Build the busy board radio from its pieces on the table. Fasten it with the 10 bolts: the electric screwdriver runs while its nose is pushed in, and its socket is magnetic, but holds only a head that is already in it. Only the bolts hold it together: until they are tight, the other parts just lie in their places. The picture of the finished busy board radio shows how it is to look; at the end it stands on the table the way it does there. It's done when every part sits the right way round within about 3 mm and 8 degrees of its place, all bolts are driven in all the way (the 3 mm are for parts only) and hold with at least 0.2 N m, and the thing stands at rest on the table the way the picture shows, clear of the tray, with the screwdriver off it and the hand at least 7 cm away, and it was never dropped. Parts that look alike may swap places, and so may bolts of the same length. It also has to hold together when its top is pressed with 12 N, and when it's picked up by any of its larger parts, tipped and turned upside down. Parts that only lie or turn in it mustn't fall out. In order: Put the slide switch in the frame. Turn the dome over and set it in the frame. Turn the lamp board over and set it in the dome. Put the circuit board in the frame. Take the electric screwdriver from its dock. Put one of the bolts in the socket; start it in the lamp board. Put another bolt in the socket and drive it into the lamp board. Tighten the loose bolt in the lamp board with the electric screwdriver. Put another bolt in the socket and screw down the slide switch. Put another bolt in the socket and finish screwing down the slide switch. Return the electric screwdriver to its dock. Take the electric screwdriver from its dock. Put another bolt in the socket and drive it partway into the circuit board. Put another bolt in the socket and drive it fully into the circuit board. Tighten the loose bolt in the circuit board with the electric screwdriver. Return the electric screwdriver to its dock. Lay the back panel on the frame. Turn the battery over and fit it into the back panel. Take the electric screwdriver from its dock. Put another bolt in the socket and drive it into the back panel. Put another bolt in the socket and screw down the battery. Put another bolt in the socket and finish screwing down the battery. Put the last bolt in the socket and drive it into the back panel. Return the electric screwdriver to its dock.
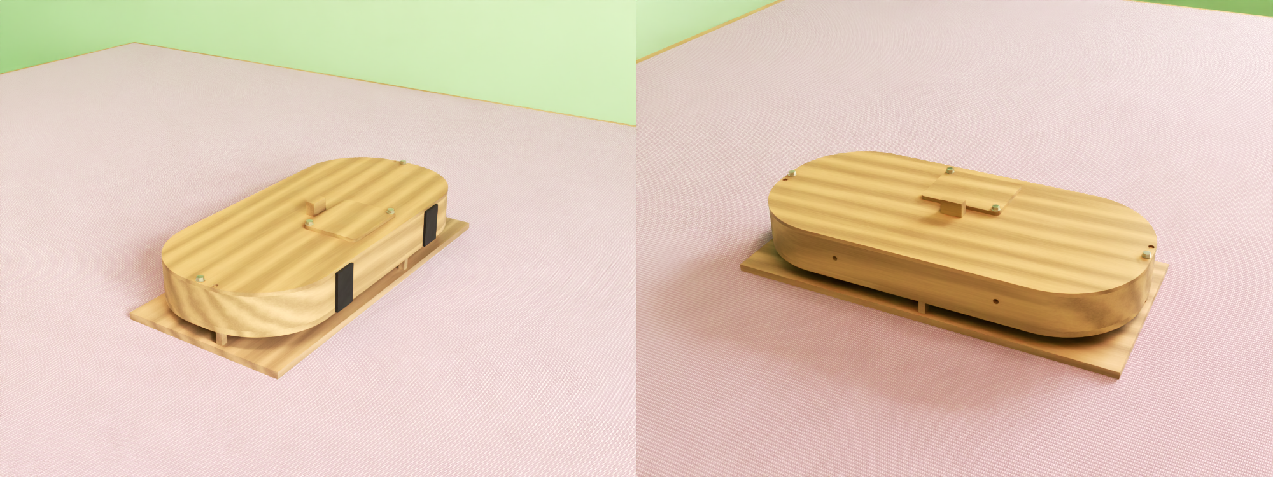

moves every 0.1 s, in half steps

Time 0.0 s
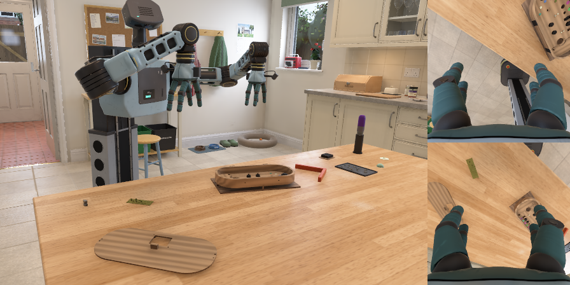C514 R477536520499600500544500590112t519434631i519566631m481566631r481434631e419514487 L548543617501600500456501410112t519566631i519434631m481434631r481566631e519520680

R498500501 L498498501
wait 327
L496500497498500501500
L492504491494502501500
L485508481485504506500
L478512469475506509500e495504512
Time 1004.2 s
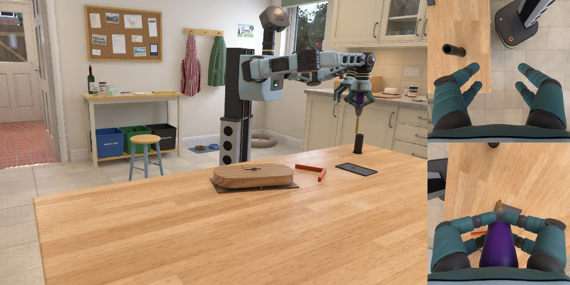C514 R669551631501600499582499442007t519489608i519512608m481514609r481487608e597498603 L685552718470594482449500586063t518539631i519461631m481461631r481539631e659525787

B493489431
B494491439
L498500501 B495492450
B497494463
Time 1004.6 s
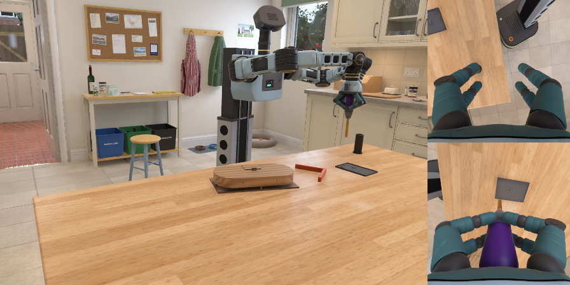C514 R648551610501600499569499428007t519489608i519512608m481514609r481487608e574498596 L680552692467594489467500594063t518539631i519461631m481461631r481539631e667525766

B498496479
B499499490
B500498487
B500495474
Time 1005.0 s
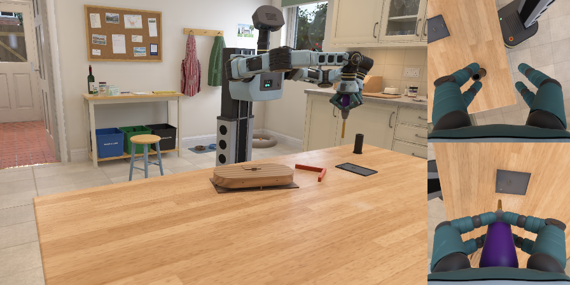C514 R643551606501600499566499425007t519489608i519512608m481514609r481487608e567498595 L679552687467594490471500596063t518539631i519461631m481461631r481539631e669525760

B500492459
B499489446
B499487435
B499486428
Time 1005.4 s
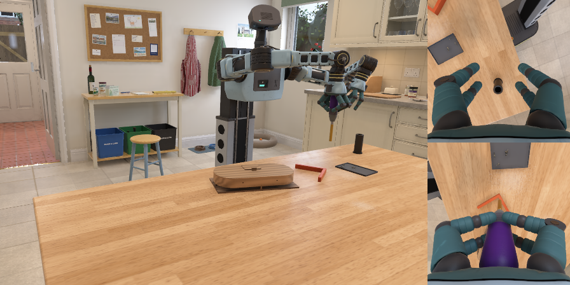C514 R622551589501600499552499415006t519489608i519512608m481514609r481487608e548498591 L670552663466594495487500599063t518539631i519461631m481461631r481539631e673525740

B499486424
B499486424
B499486428
B499487436
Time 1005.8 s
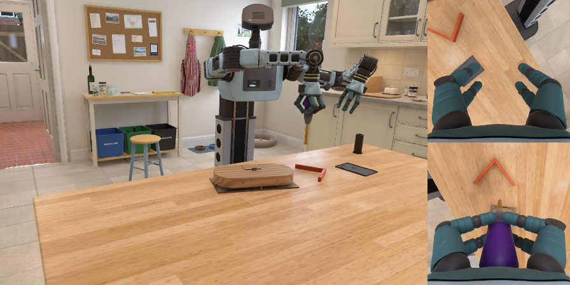C514 R592551573501600499533499406006t519489608i519512608m481514609r481487608e520498591 L655552635465594503508500600063t518539631i519461631m481461631r481539631e674525710

B499489446
B500492458
B500495472
hold
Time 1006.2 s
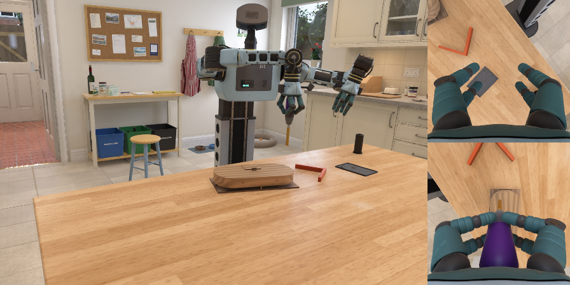C514 R575551568501600499523499403006t519489608i519512608m481514609r481487608e503498594 L644552623466594507519500598063t518539631i519461631m481461631r481539631e671525692

hold
hold
hold
hold
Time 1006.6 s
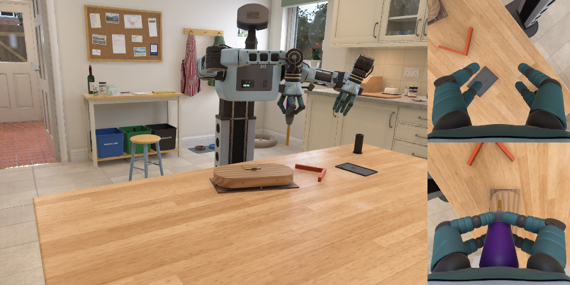C514 R576551568500600499523499403006t519489608i519512608m481514609r481487608e503498594 L645552623466594506519500598063t518539631i519461631m481461631r481539631e671525692

hold
hold
hold
hold
